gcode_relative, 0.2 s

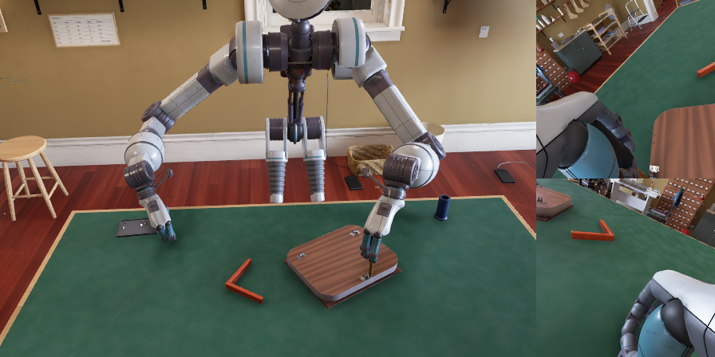R 541 -487 770, -8 21 -97, 96 27 -2, 0, tips 24 49 133, 28 64 135, 9 54 85. L 800 161 906, -1 -2 -100, -88 47 0, 22, tips 24 -37 153, 34 -78 154, 9 -80 155. Base. Camera 1793 -144 1795, -85 0 -53, 2 100 -3

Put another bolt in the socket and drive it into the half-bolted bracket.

T1 G91 G1 X-0.9 Y-0.4 Z1.8
T1 M100 (middle) 0.0 -0.1 -2.5
T2 G91 G1 X0.1 Y0.4 Z-1.1 A0.0 B0.0 C0.0 S6.9
